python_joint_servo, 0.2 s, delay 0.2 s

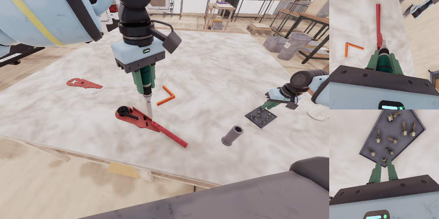R joints 120 76 -104 70 92 -66 14, 514 -643 41, 18 -6 -98, 34 94 0, 19. L joints 140 10 -84 85 108 -100 109, 481 -6 290, 0 0 -100, -53 85 0, 30. Torso joints 354. Base. Head -10 49. Camera 209 -14 491, 64 -11 -76, -17 -98 0
right.servo_j([2.095, 1.324, -1.814, 1.223, 1.608, -1.146, 0.253])
right.gripper.move(0.019)
left.servo_j([2.437, 0.176, -1.474, 1.484, 1.883, -1.746, 1.909])
left.gripper.move(0.030)
torso.move(0.354)
base.move(0.000, 0.000, 0.000)
head.move(-0.176, 0.857)

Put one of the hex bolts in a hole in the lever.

right.servo_j([2.090, 1.327, -1.814, 1.230, 1.609, -1.139, 0.238])
left.servo_j([2.438, 0.176, -1.473, 1.484, 1.883, -1.747, 1.909])
left.gripper.move(0.000)
